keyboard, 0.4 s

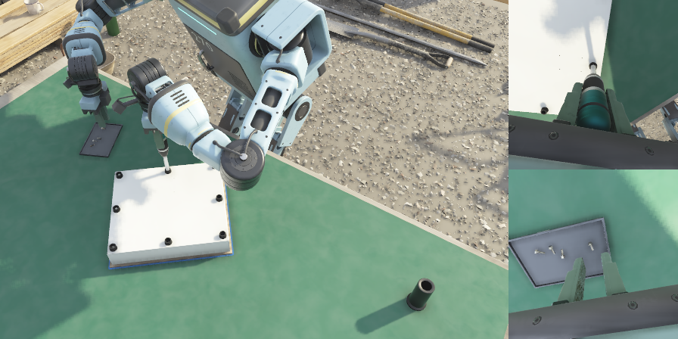R -496 1015 1085, 4 100 -1, 13 0 99, 24. L -251 864 850, -1 100 1, -2 -1 100, 31. Base. Camera 1819, 0 76 65, 100 0 0

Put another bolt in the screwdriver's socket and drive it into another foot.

L> x31
